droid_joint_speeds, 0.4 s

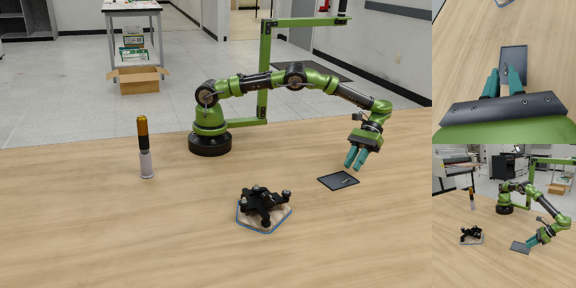R joints -58 69 16 47 -93 121 -78, 340 396 814, 39 -63 -68, -90 -42 -12, 22. Camera 1237 -277 1404, -87 21 -45, 24 97 0

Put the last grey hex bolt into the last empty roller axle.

[0.00, 0.01, 0.00, 0.00, 0.00, -0.01, 0.01, 0.82]
